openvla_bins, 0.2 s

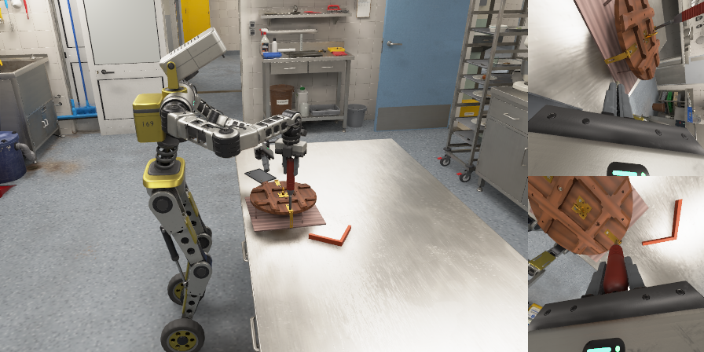R 102 -18 1652, 2 91 42, 92 16 -37, 31. L 13 -34 2053, 13 84 -52, -54 -38 -75, 2. Base. Camera 926, -1 -91 -42

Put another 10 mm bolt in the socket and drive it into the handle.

128 128 128 128 128 128 0 133 127 118 107 176 90 0 128 128 128
